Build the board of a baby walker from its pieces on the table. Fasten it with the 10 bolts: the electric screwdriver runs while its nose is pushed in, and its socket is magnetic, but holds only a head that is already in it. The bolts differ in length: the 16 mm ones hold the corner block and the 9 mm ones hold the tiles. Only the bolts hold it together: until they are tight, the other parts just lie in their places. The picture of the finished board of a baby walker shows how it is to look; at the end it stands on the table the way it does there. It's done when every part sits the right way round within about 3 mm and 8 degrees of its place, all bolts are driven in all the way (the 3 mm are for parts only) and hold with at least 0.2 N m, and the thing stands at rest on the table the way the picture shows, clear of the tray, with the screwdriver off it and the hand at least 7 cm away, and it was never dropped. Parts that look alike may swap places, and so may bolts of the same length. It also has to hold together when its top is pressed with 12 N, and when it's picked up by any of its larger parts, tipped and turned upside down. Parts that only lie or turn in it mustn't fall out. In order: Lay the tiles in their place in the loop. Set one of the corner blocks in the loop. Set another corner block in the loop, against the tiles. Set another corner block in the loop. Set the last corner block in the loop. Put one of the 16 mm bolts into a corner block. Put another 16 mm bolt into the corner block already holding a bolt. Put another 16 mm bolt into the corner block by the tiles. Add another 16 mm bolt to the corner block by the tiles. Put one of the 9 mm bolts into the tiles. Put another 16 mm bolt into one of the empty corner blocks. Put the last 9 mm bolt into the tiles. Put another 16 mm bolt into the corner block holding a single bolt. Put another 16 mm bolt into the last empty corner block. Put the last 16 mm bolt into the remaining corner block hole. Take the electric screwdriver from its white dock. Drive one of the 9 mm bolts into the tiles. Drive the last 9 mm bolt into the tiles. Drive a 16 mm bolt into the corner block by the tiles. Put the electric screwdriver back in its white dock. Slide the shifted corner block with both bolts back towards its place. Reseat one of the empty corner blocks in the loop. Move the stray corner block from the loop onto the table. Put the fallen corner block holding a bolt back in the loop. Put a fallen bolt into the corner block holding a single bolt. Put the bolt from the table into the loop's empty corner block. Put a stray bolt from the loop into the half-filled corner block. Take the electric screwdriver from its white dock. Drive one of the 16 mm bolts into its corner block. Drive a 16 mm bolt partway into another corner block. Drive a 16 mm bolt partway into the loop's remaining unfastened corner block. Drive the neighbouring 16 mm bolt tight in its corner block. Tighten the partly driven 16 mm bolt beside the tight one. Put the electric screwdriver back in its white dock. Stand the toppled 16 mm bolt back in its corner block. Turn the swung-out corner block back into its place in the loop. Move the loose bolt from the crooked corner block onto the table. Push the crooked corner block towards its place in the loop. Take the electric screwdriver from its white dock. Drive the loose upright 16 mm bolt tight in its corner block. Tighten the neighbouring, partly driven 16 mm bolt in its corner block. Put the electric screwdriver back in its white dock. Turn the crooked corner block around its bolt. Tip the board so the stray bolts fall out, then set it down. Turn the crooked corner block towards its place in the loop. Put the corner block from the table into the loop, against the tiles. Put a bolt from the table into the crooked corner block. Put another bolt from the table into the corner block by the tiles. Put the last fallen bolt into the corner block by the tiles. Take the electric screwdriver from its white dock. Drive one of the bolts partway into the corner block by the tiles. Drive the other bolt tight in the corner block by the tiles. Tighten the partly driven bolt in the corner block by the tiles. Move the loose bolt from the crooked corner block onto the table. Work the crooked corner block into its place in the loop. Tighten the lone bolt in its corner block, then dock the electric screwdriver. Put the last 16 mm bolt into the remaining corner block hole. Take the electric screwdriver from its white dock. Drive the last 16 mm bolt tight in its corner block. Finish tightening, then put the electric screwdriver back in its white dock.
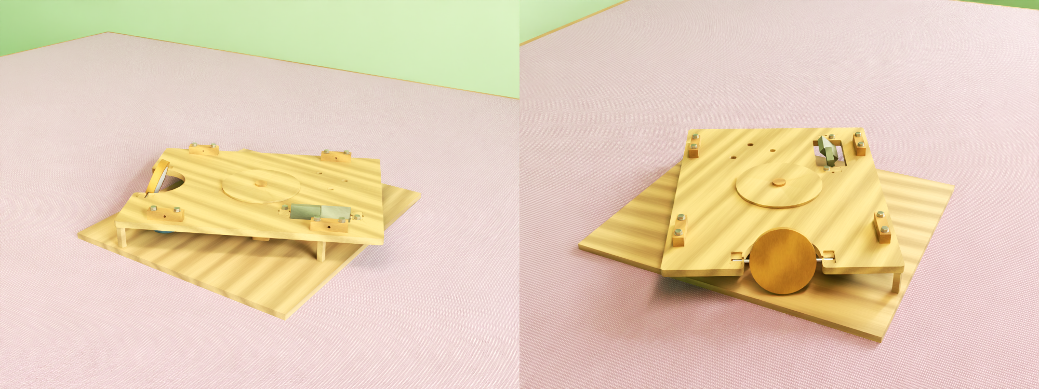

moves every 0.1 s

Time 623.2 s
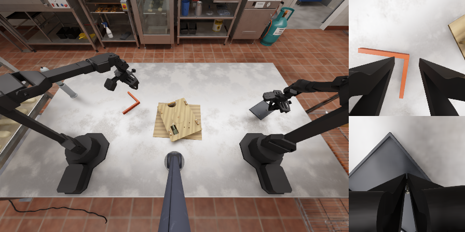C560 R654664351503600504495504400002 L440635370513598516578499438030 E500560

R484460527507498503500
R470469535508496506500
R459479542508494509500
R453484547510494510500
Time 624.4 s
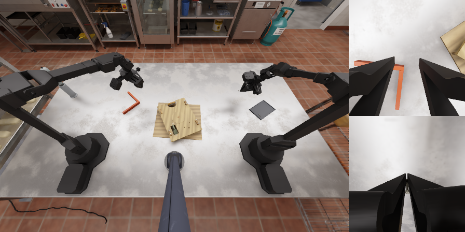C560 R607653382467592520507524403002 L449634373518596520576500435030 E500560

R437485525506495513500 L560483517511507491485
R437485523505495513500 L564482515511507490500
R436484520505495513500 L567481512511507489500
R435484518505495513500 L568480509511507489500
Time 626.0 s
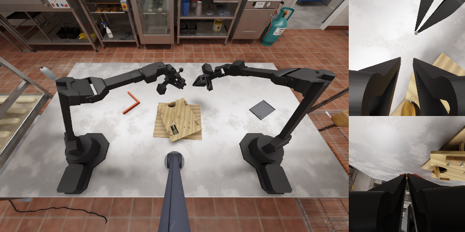C560 R525641381420560508512529405002 L513631375553577536559497419015 E500560

R457484490499498510500
R467485493500498508500
R478486497
R487488500
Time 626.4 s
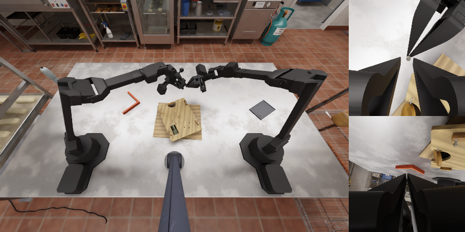C560 R515639378416555504513527405002 L513631375553577536559497419015 E500560

hold
R496490504501501502500
hold
hold
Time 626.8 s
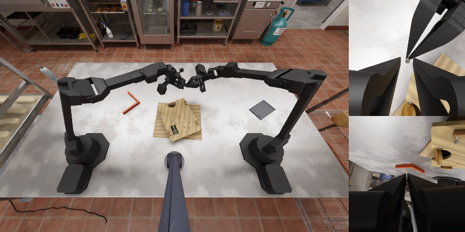C560 R515639378416555504513527405002 L513631375553577536559497419015 E500560

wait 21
R497491503
hold
hold
hold
L505490502
L505491504
L506492505
L506491505
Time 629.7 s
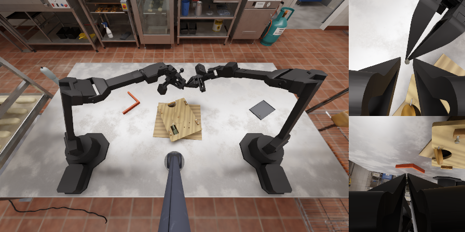C560 R515639378416555504513527405002 L514632376553577536559497419015 E500560

L506491505
hold
L505490504
hold
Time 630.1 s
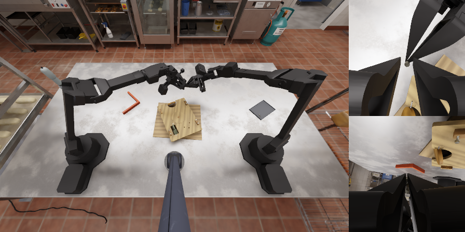C560 R515639378416555504513527405002 L515633376553577536559497419015 E500560

L505490504
hold
hold
L503488503502500497485
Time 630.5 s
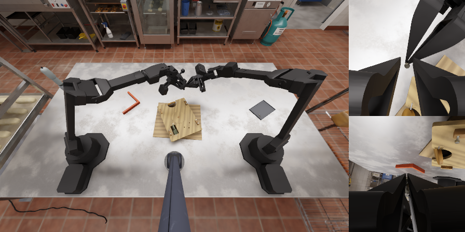C560 R515639378416555505513527405002 L515634377553577536559497419015 E500560

L503487503
hold
hold
hold
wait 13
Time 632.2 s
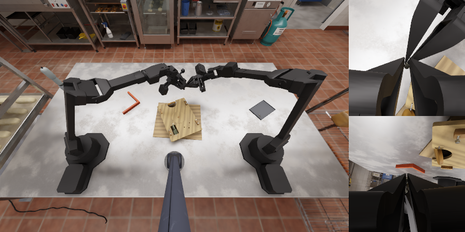C560 R515639378416554505512527405002 L515633377553577536559497419006 E500560

hold
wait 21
R497491502502500502514 L502486502
R498489502502500502509 L502483501502500497500
R499488501 L501480501
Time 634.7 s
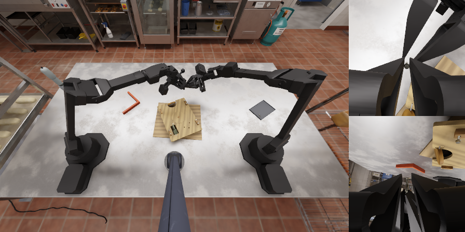C560 R515639378416554505513528405011 L515633377553577536559497419006 E500560

L501479501
R501486501
R506482501
R514478501501501501500 L501477500
R528476502500503500500 L498471498
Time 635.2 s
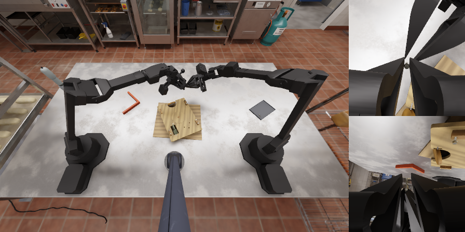C560 R517638378417555504512526404011 L515634377553577536559497419006 E500560

R541477504498506498500 L492468493502500497500
R553483505496509495500 L483468484500501500500
R559490505493512492500 L474473475498501503500
R562495505492514490500 L467483467495502507500
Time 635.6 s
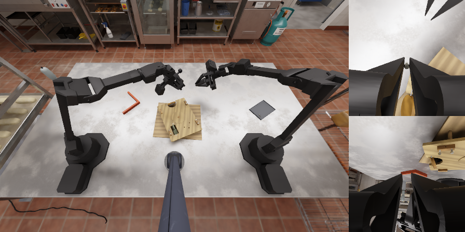C560 R533637380422562508503517402011 L509632372549580533559497419006 E500560

R561499504491515489500 L462492462493503510500
R560501501491516489500 L458498460492503511500
R559502499491516489504 L455501460492503512500
R559502496491516490500 L454502460492502512500
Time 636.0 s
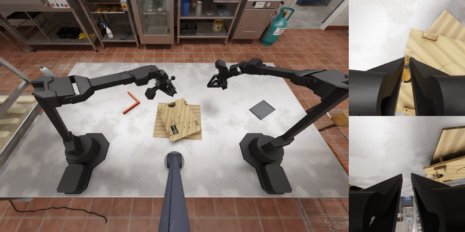C560 R552641380433573513486504401014 L496637360537590523557498418006 E500560

R559502495492516490500 L455504461492502511500
R559503493492517490497 L457506463492502510500
R559503492492517490500 L462508468493502509500
R558502488492517490500 L471508476495502506500
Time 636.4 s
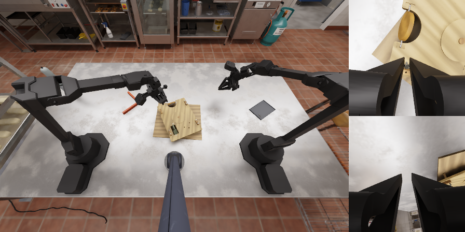C560 R571645378444582515467495406012 L482643349524596513556497417006 E500560

R557502486492517490500 L482509484
R555502483493518489500 L491512491499501501500
R553502482493518489500 L498512496500501500500
R551502481493518490500 L501506498
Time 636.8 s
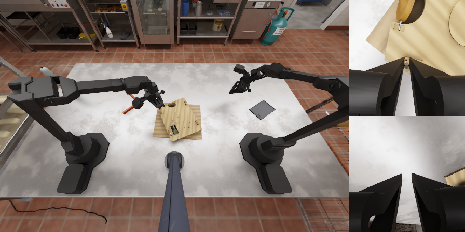C560 R589648373458589516447490416012 L478649346520597510556497417006 E500560

R550502481493519490500 L502504499
R549502478493519490500
R548502476494519490500
R548502475494519490500
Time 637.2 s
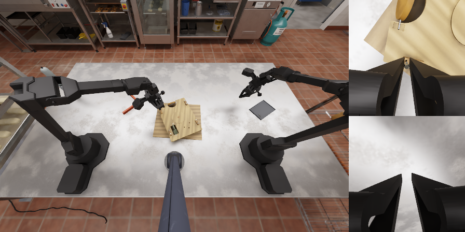C560 R605650366471595515429489430012 L478650346520597510556497417006 E500560

R548502474494519490500
R547502472494519489500
R545502470494519489500
R543502469494519489500
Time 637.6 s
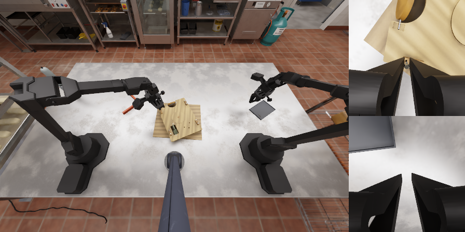C560 R619652357485598511414493449012 L478650346520597510556497417006 E500560

R541502469495519490500
R539503469496519490500
R535507471496518490500
R529514475497515491500
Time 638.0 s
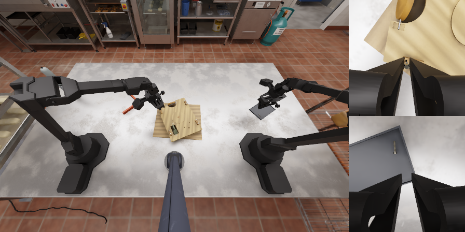C560 R632655347497600506405499470012 L478650346520597510556497417006 E500560

R521520481497510494500
R513520489499505496500
R506517494
R502511498500501499500
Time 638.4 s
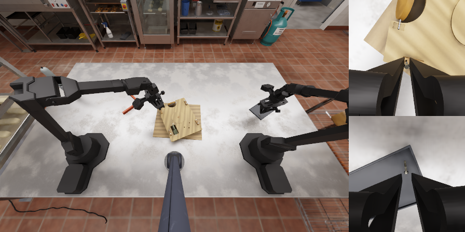C560 R635661343502600504403503476012 L478650346520597510556497417006 E500560

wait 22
L502496500
hold
hold
hold
hold
hold
hold
hold
hold
hold
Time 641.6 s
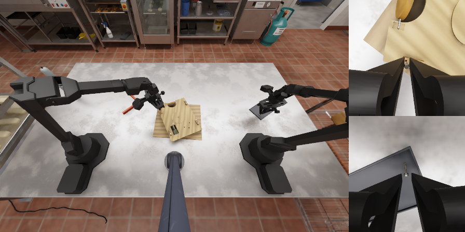C560 R635662343502600504403503476012 L478650346520597510555497417006 E500560

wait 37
R501500501 L502496501
R501503501 L501498501
R500505502 L501499502
R500507502 L500500502
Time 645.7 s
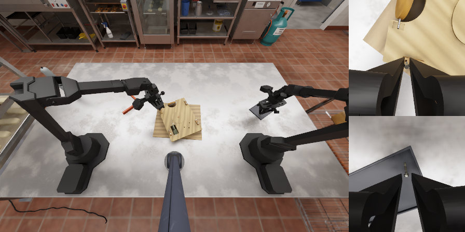C560 R636663343502600504403503476012 L478651346520597510555497417006 E500560

R500508502 L500501502
R500508501 L501501502
R500507501 L501501502
R500505501 L501500502
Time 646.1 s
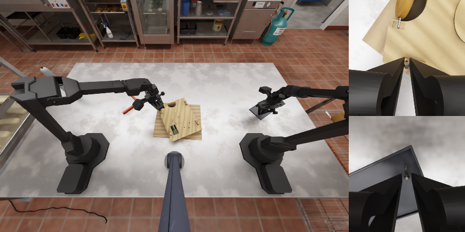C560 R636666344502600504403503476012 L478652346520597510555497416006 E500560

R500504501 L501500502
R500503501 L501500502
R500503500 L501500502
hold
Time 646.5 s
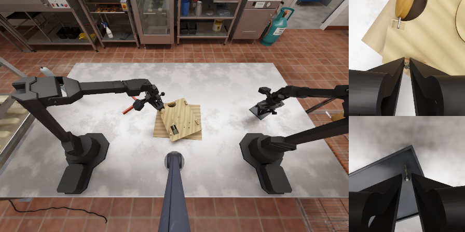C560 R636667344502600504403503476012 L478653346520597510555497416006 E500560

R500502500
R500502500
R500502500500500500488
hold
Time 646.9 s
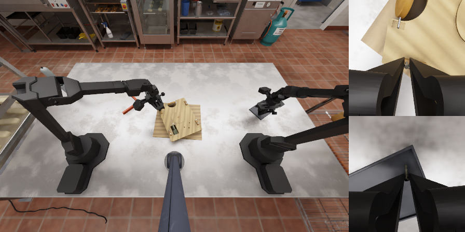C560 R636667344502600504403503476006 L478653346520597510555497416006 E500560

R501497503501500500500 L503492502501500498500
R501497503501500500503
hold
hold
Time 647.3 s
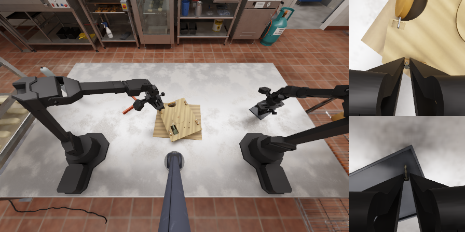C560 R636667344502600504403503476008 L478653346520597510555497416006 E500560

hold
hold
hold
hold
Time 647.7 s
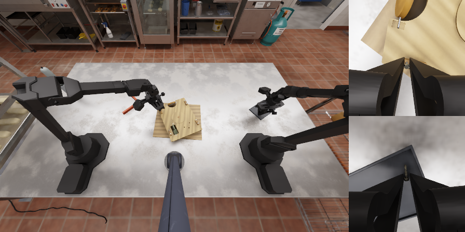C560 R636667344502600504403503476008 L478653346520597510555497416006 E500560

hold
hold
hold
hold
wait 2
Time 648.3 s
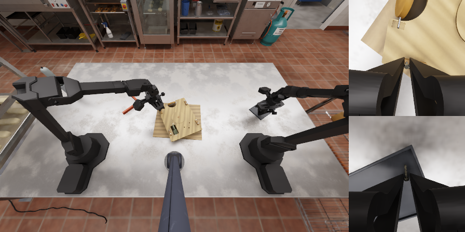C560 R636667344502600504403503476008 L478653346520597510555497416006 E500560

hold
hold
hold
hold
hold
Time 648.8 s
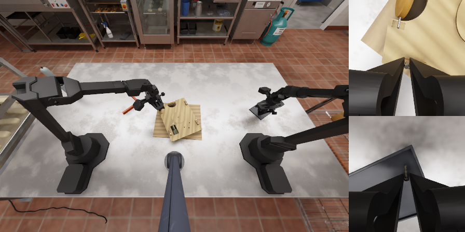C560 R636667344502600504403503476008 L478653346520597510555497416006 E500560

hold
hold
hold
hold
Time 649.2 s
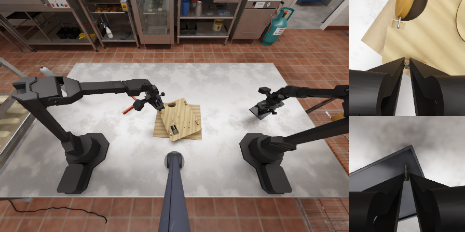C560 R636667344502600504403503476008 L478653346520597510555497416006 E500560

hold
hold
hold
hold
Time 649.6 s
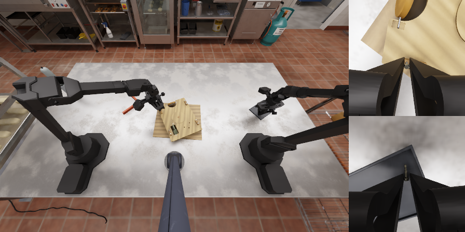C560 R636667344502600504403503476008 L478653346520597510555497416006 E500560

hold
hold
hold
hold
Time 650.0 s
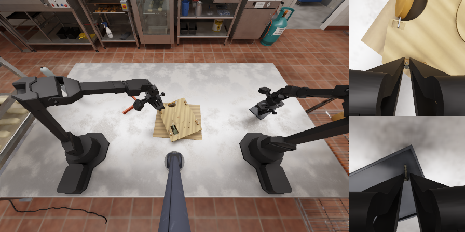C560 R636667344502600504403503476008 L478653346520597510555497416006 E500560

hold
hold
hold
hold
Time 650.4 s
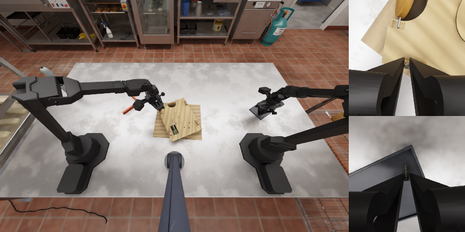C560 R636667344502600504403503476008 L478653346520597510555497416006 E500560

hold
hold
hold
hold
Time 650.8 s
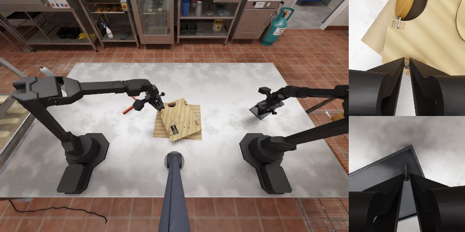C560 R636667344502600504403503476008 L478653346520597510555497416006 E500560

hold
hold
hold
hold
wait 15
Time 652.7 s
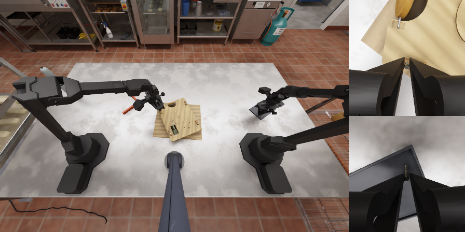C560 R636667344502600504403503476008 L478653346520597510555497416006 E500560

hold
hold
hold
hold
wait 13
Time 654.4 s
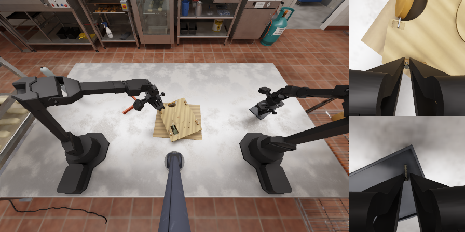C560 R636667344502600504403503476008 L478653346520597510555497416006 E500560

hold
hold
hold
hold
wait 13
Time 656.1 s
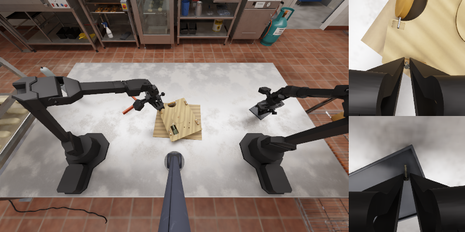C560 R636667344502600504403503476008 L478653346520597510555497416006 E500560

hold
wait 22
R501498503501500499492
hold
hold
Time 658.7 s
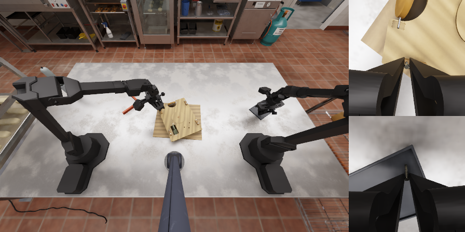C560 R636667344502600504403503477006 L478653346520597510555497416006 E500560

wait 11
R501497503 L503490502
R502491506503500499500 L505480503502500496500
R503484509504500498500 L507469504503500494500
R504480509 L508463505504500494500
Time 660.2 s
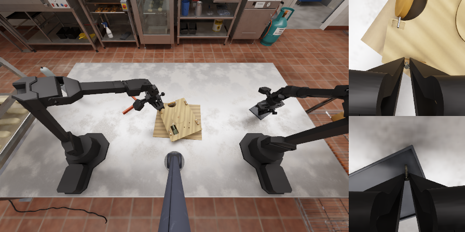C560 R636666344502600504403503476006 L478652346520597510555497416006 E500560

R504479509 L507461505
R503483507 L505468504
hold
hold
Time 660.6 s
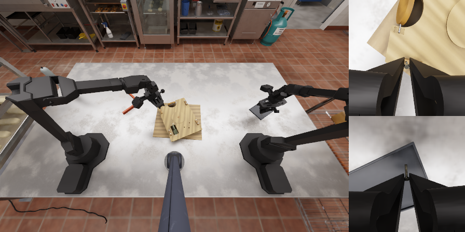C560 R636662344503600505403504477006 L479647346522597511555497416006 E500560

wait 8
R502492506 L504481503
R502490506 L504480502
R503489506 L504478502
R503488506 L504477502
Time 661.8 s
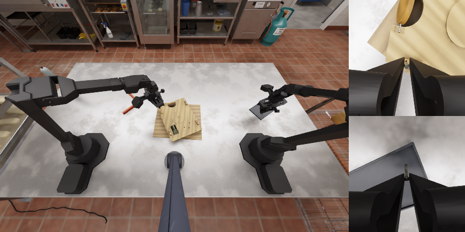C560 R636662344503600505403504477006 L479646346522597511555497416006 E500560

R503489506
hold
hold
L505481503
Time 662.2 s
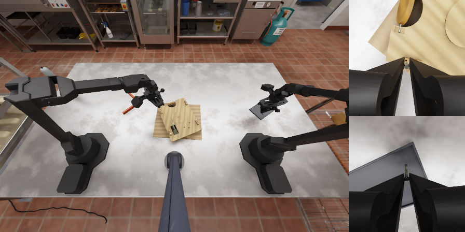C560 R636661344503600505403504476006 L479646346522597511555497416006 E500560

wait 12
L504483502
hold
hold
hold
hold
hold
hold
hold
hold
hold
hold
hold
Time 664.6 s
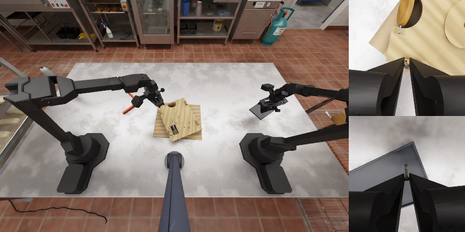C560 R636661345503600505403504476006 L479645347522597511555497416006 E500560

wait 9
R504494507 L503485501502500497500
R506496511502500499500 L503489500501500500500
R509498516 L502495499501499502500
R513501522 L501504499501499503500
